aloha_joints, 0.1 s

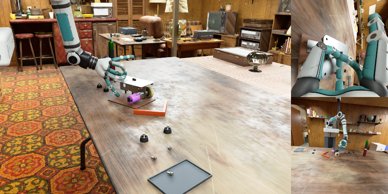R joints -45 63 102 -107 62 -126, 618 252 113, 86 -34 -38, -22 -92 33, 4, tips 0 -10 131, 99 -32 140, 4 5 131, -8 10 132, -100 -33 139. Torso joints 755. Base. Camera 230 -858 437, 38 86 -35, 92 -40 0
[-0.779, 1.096, 1.776, -1.872, 1.088, -2.206, 0.03, 0.000, -0.010, 0.131, 0.099, -0.032, 0.140, 0.004, 0.005, 0.131, -0.008, 0.010, 0.132, -0.100, -0.033, 0.139, 0.755, 0.000, 0.000, 0.000]

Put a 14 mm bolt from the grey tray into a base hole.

[-0.780, 1.098, 1.775, -1.871, 1.089, -2.205, 0.02, 0.000, -0.010, 0.131, 0.099, -0.032, 0.140, 0.004, 0.005, 0.131, -0.007, 0.009, 0.131, -0.100, -0.032, 0.139, 0.755, 0.000, 0.000, -0.001]
